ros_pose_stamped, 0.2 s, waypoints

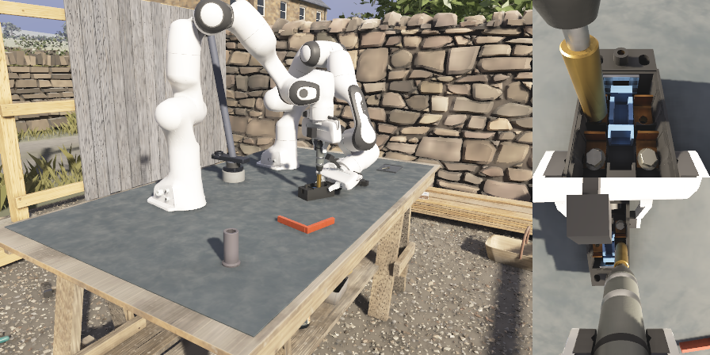R 423 -14 198, 1 1 -100, 88 -47 1, 31. L 427 34 39, -41 -80 -44, -89 45 0, 60. Camera 1057 -1378 490, -52 81 -27, 84 54 2
right_pose: {position: {x: 0.4227, y: -0.0139, z: 0.1977}, orientation: {x: -0.858, y: -0.514, z: -0.007, w: 0.001}}
right_gripper: {position: 0.0305}
left_pose: {position: {x: 0.4273, y: 0.0343, z: 0.0392}, orientation: {x: 0.444, y: -0.723, z: 0.276, w: 0.452}}
left_gripper: {position: 0.0605}

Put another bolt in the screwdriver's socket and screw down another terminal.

right_pose: {position: {x: 0.4227, y: -0.0139, z: 0.1944}, orientation: {x: -0.858, y: -0.514, z: -0.008, w: 0.001}}
right_gripper: {position: 0.0000}
left_pose: {position: {x: 0.4271, y: 0.0343, z: 0.0392}, orientation: {x: 0.444, y: -0.723, z: 0.275, w: 0.452}}
left_gripper: {position: 0.0505}
